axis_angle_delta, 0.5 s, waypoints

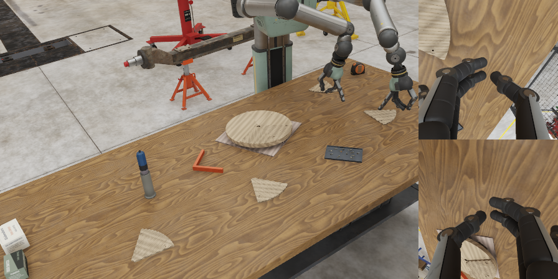R 450 23 875, -27 -18 -94, 78 53 -33, 5, tips 0 -12 145, 23 11 146, 0 11 147, -23 102 129. L 757 230 872, 24 17 -96, 79 54 29, 5, tips 0 12 145, 23 -11 146, 0 -11 147, -23 -100 131. Base. Camera 2046 -957 1801, -82 19 -53, 29 95 -11

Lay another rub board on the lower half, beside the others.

right position: -0.1 0.2 0.0; rotation: -0.96 0.05 0.28 0.1; gripper: 0.5; thumb: 0.0 0.0 0.0; index: 0.0 0.0 0.0; middle: 0.0 0.0 0.0; ring: 0.0 0.0 0.1
left position: 0.0 0.2 0.0; rotation: -0.66 -0.56 0.50 0.3; gripper: 0.5; thumb: 0.0 0.0 0.0; index: 0.0 0.0 0.0; middle: 0.0 0.0 0.0; ring: 0.0 -0.3 -0.3
base: 0.0 1.2 -0.1
